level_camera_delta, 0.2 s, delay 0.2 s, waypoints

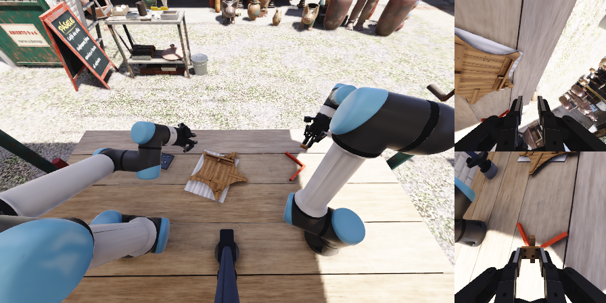R 416 706 569, -41 76 -49, -22 44 87, 28. L -162 637 535, 42 74 52, -24 -46 85, 24. Camera 855, 0 81 59, 100 0 0

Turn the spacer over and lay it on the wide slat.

R401478514487493523490 L527495497504481470500
